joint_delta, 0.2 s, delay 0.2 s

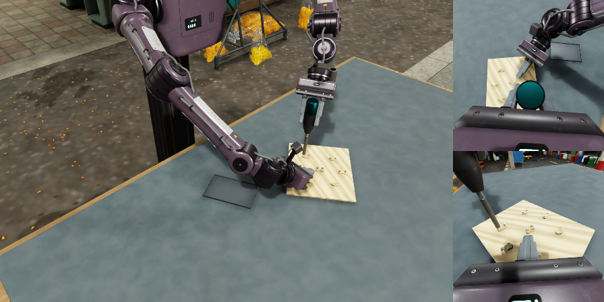R joints 71 16 -122 38 13 51 -102, 650 -12 22, 10 88 -47, 99 -11 1, 0. L joints 101 36 -113 93 -38 10 -91, 586 37 159, 26 -51 -82, -89 -45 0, 35. Torso joints 689. Base. Camera 1070 -746 772, -57 52 -64, 68 73 -1

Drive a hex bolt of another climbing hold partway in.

R497495496494495499500500 L499498500497500503500465 B500500500
